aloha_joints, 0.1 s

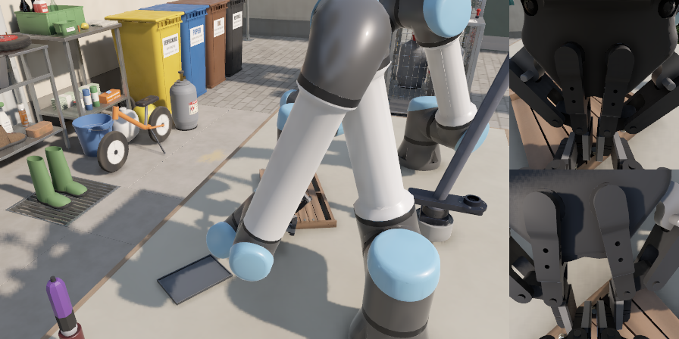R joints 49 28 101 131 90 -24, 359 129 812, 2 1 -100, 96 -29 1, 5. L joints -14 16 143 109 32 35, 363 147 808, -19 -92 -34, -98 20 0, 32. Camera 72 1046 1454, 34 -82 -47, -93 -38 -2
[-0.248, 0.285, 2.489, 1.900, 0.560, 0.617, 0.37, 0.859, 0.493, 1.763, 2.282, 1.577, -0.420, 0.06]

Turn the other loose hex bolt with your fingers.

[-0.246, 0.288, 2.488, 1.904, 0.561, 0.622, 0.00, 0.858, 0.519, 1.783, 2.315, 1.575, -0.427, 0.00]
